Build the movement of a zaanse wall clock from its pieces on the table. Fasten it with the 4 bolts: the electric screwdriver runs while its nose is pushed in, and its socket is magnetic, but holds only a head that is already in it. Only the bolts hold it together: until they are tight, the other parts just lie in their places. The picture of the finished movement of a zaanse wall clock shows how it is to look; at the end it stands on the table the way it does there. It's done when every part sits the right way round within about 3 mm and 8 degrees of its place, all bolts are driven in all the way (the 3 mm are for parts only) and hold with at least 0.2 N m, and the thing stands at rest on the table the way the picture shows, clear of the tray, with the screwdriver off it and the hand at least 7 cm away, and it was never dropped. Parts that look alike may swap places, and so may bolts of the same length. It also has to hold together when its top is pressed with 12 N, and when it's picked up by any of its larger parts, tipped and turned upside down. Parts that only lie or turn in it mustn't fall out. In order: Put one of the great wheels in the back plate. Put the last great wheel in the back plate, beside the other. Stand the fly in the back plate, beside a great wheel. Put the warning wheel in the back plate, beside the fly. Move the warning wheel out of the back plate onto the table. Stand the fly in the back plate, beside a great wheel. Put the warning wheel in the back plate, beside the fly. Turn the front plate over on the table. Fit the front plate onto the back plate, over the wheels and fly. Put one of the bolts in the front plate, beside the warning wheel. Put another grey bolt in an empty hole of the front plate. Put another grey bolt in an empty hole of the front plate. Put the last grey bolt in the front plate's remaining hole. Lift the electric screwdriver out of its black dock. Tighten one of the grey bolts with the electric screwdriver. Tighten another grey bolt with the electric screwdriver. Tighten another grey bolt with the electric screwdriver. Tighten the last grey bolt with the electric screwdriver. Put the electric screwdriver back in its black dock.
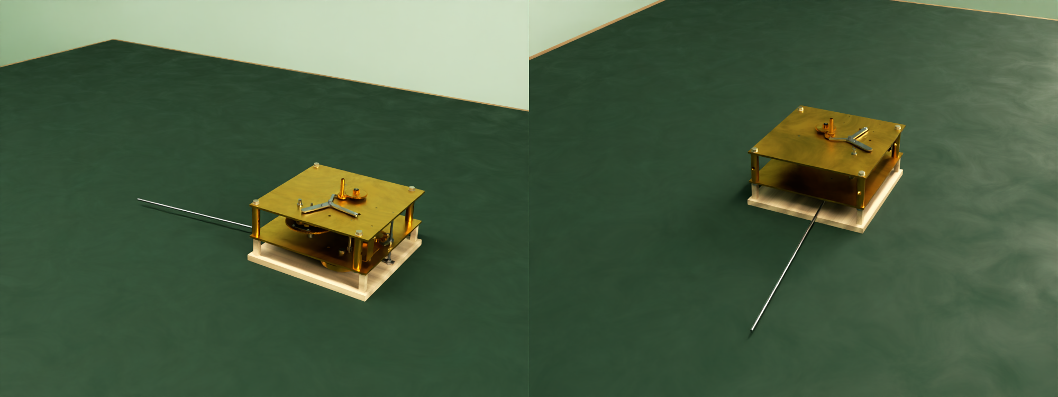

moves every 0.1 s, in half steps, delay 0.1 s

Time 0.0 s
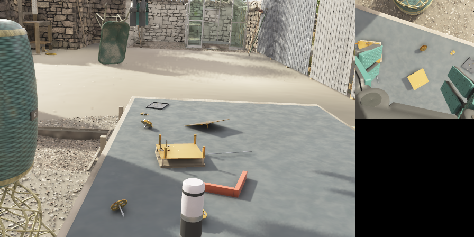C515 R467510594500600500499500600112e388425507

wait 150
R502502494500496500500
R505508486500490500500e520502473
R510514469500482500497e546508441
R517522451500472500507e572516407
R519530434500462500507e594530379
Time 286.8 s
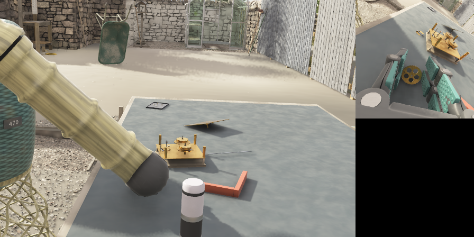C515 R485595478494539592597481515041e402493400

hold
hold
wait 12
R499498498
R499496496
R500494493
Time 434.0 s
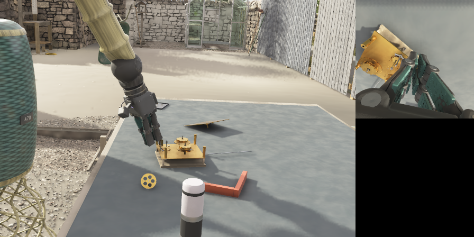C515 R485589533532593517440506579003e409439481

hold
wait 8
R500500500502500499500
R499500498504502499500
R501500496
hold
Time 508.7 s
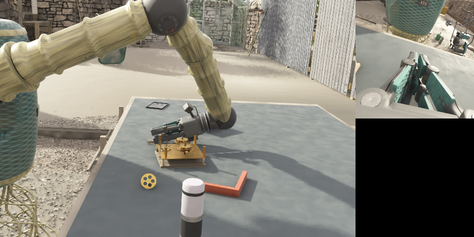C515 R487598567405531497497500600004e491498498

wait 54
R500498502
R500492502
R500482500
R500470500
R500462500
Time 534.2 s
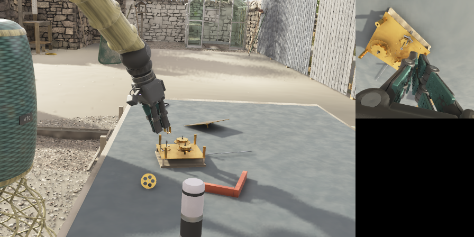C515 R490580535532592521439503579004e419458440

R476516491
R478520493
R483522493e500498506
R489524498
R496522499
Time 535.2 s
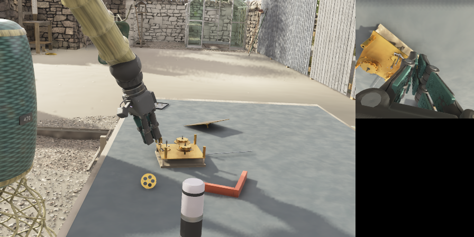C515 R484588533532592522439503579004e419456443

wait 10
R500502500
Re504504499
R500502500
R500502500
R500504500
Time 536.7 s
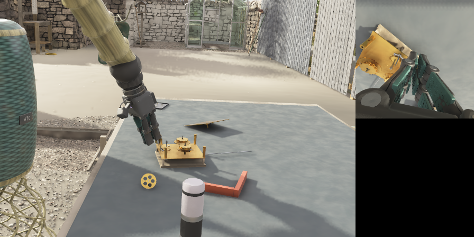C515 R484589533532592521439503579004e420457443

hold
R500502500
R500502500
R501504502
hold
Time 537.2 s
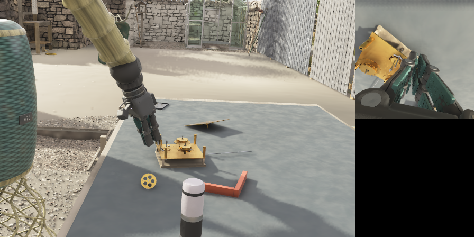C515 R484590533532592521439503579004e420457443

R500500500
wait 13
R501498502
R503498503500502500500
hold
R503500501500502500500
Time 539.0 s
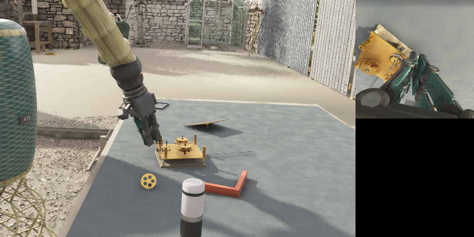C515 R484589533532592521439503579004e420456444

hold
hold
hold
hold
hold
hold
hold
hold
hold
hold
hold
R500502500
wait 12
R501500502
R501498502
hold
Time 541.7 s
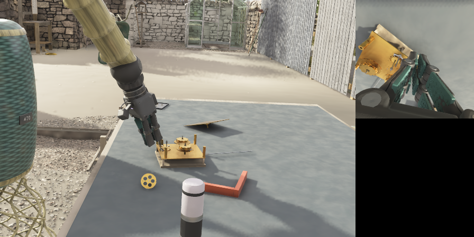C515 R485590533532592521440503580004e420456444

hold
R500498500
hold
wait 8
R500502500499498503500
hold
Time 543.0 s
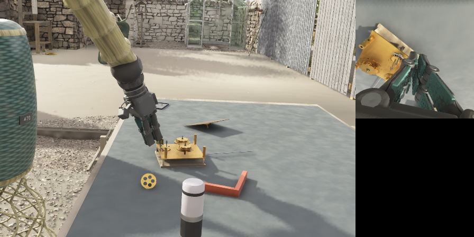C515 R485589534532592521440503580004e420456444

R502504499498498501500
hold
hold
hold
hold
hold
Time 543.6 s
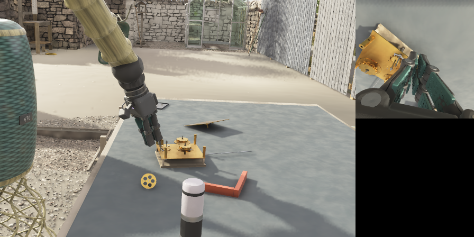C515 R485590533531593521439503579004e421457443

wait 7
R501500502
R500498500
hold
hold
R501500502
hold
hold
hold
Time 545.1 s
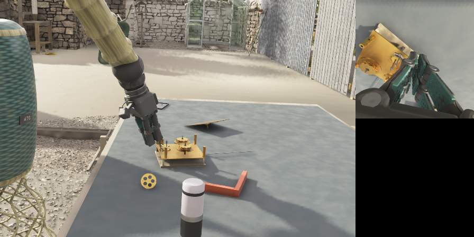C515 R485589534531593520439503579004e421457444

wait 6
R499500498501498497500
R499500498502498495500
hold
hold
hold
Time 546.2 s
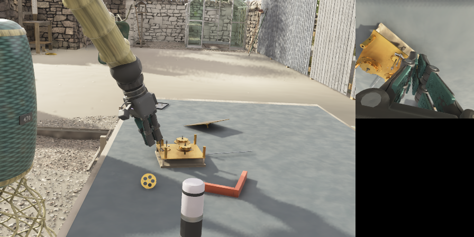C515 R485589533533592522438504578004e420456444

hold
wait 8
R501500502498500501500
R501502502497502503500
R501502502497502503500
hold
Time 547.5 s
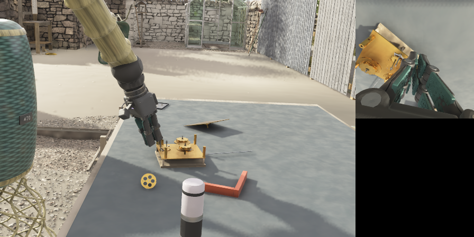C515 R485590534532593520439504579004e420456445

hold
hold
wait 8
R499500498500498500500
R501498496501494502500
hold
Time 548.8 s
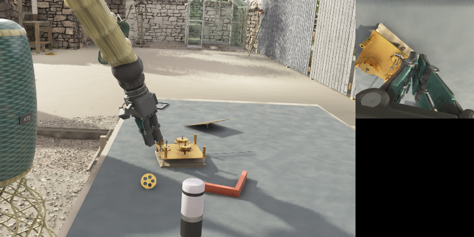C515 R485589533531593521437504578004e421458442

hold
hold
hold
hold
hold
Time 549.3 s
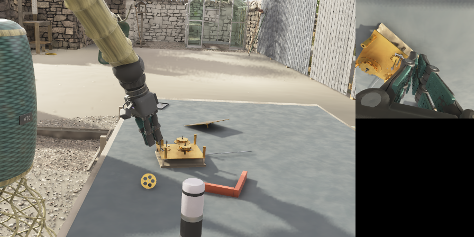C515 R485589533530593521437503577004e421458442

hold
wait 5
R498500501501502497500
R497502503503508497500
R497502503504508499500
hold
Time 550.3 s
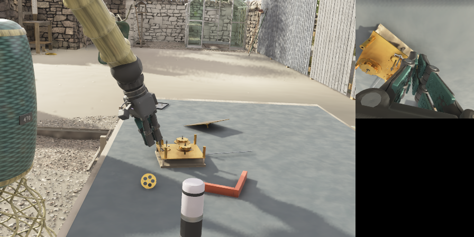C515 R485590533533592521439503579004e420456444

hold
hold
hold
hold
hold
hold
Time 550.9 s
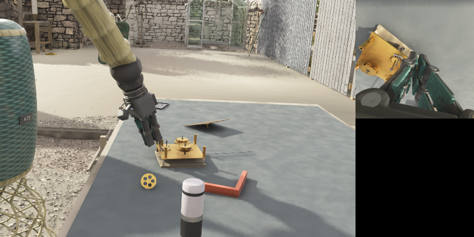C515 R485590533533592522440502580004e420456444

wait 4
R501500502
R501498504498498501500
R501498504498496501500
R501498502
hold
hold
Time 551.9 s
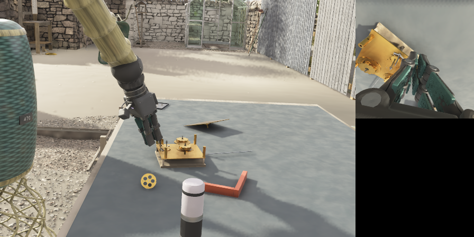C515 R485589534532592522438503579004e420456444

hold
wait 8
R500502500497500499500
R500504500497498499500
hold
hold
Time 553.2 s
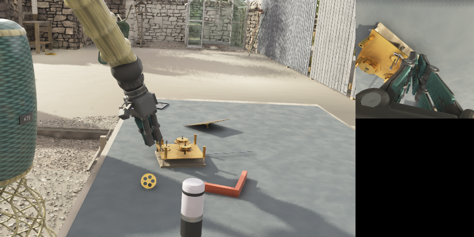C515 R485590534532592521438504578004e420456445

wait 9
R500500500
R499498498
R497498499
hold
hold
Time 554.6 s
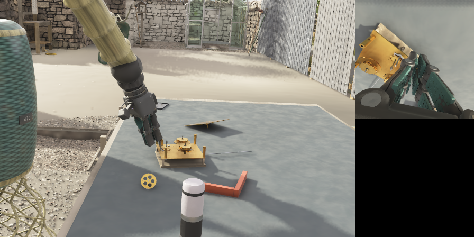C515 R485589533532592521438504578004e420456445

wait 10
R500502500
hold
R500502500502500499500
hold
hold
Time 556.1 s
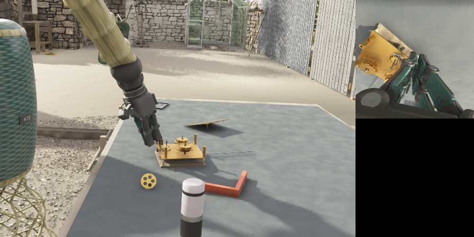C515 R485590533532592521438504578004e420456445

hold
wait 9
R504498499
hold
hold
hold
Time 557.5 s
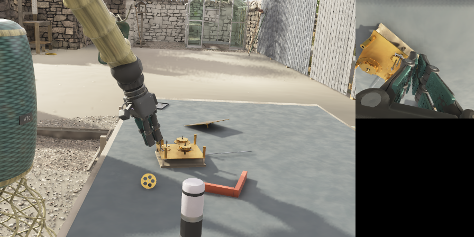C515 R485590533532592522438504578004e420456444

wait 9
R500500500498500501500
R501500502496500501500
R501502502
hold
hold
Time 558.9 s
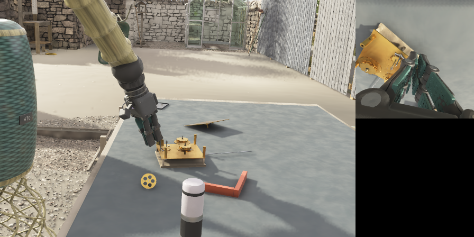C515 R485590533532593520438505578004e420456445

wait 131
R500500500
R498498501498500501500
R496498501e502504495
R496498501498500501500
hold
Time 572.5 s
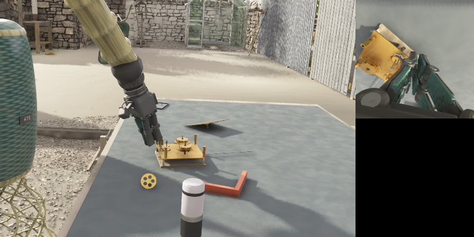C515 R485589533532593519438505578004e420456445

hold
hold
hold
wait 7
R501502502502502499500
R501502502502504499500
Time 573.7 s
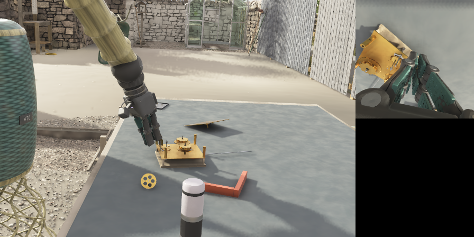C515 R484589533532593519438505578004e420456444

R501502502
hold
hold
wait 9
R501500502
R501498502500496500500
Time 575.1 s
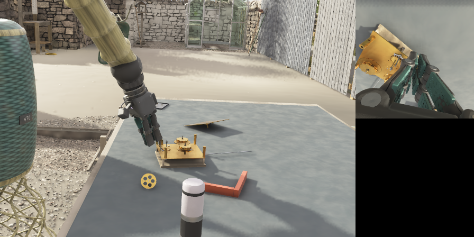C515 R485590533532593519439505579003e420456445

hold
hold
hold
hold
hold
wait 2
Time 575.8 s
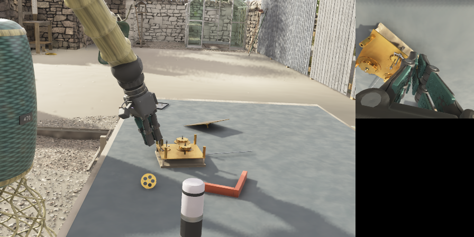C515 R485589534532593520438505578004e420456445

hold
hold
hold
hold
hold
hold
R500502500
R500504500502498499500
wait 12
R501500497499500503500
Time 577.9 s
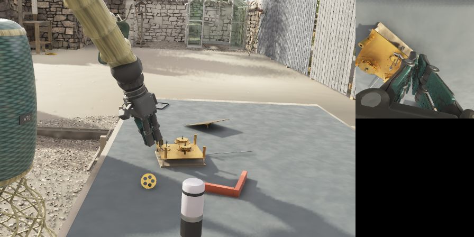C515 R485590534532592521437504578004e420457444

R501498496
R501498497498500501500
hold
hold
hold
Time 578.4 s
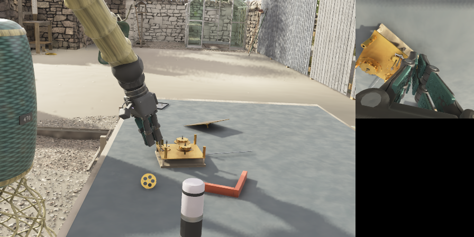C515 R485589533531593520437505578003e421457443

hold
hold
hold
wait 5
R498500501501504502500
R498502501499508503500
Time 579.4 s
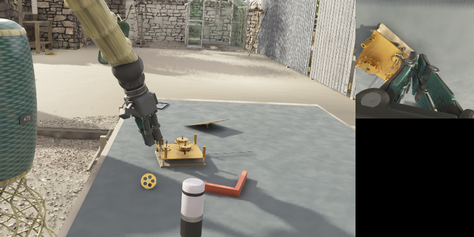C515 R485589533531593520437504578003e421457443

hold
hold
hold
hold
hold
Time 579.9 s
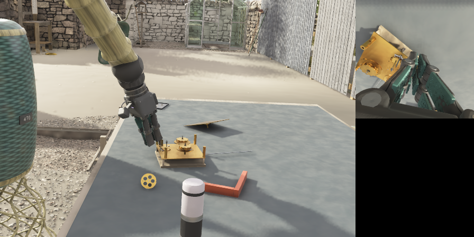C515 R485590533531593519440504580003e421456445

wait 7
R501500502499500498500
R501500502501500497500
R501498502501500497500
hold
hold
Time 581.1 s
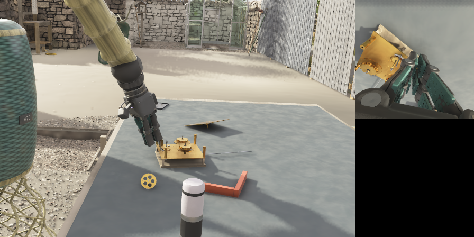C515 R485590533533593519440505580003e420455446

hold
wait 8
R502502499500496500500
R503504497503490501500
R503504497503492501500
hold
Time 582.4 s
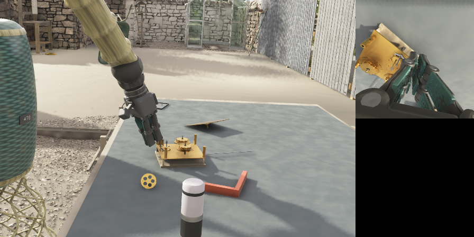C515 R485590533531592522436504577004e421457442

hold
hold
hold
hold
hold
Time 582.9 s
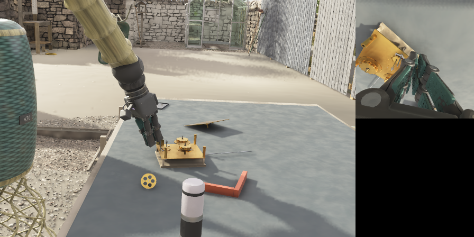C515 R485590533532592522436504577003e421458442

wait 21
R498502501
R494500502497504499500
R493498505497508499500
hold
R498500501
hold
